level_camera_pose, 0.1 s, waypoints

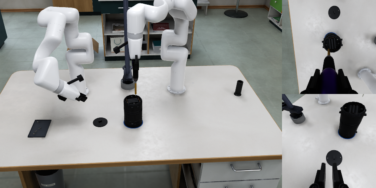R -317 917 1339, 61 68 40, 48 8 -87, 13. L -26 722 1356, 0 100 1, -11 -1 99, 35. Camera 1119, 0 56 83, 100 0 0
R421729585561568540548508413013 L493681589500600501489499599035

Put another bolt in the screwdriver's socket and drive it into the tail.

R413732583555574537547509412013 L495683588500600500489500599000
